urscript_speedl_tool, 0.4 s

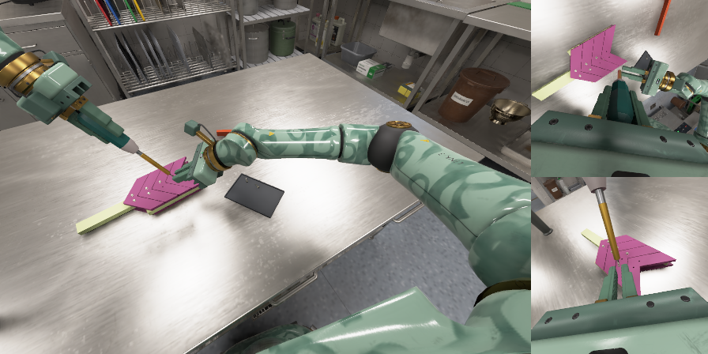R -222 412 327, -84 54 2, 3 0 100, 9. L -320 276 330, 49 87 -2, 87 -49 -2, 30. Base. Head -18 52. Camera 499, 0 79 62, 100 0 0

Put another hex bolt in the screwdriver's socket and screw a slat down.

speedl(in_tool([-0.046, 0.007, 0.092, 0.00, 0.01, 0.00]), a=5) # right
rq_move(233) # right
speedl(in_tool([0.005, 0.038, 0.020, 0.72, 0.01, 0.01]), a=5) # left
rq_move(254) # left
set_base([0.000, 0.000, 0.000])
set_head([0.00, 0.00])
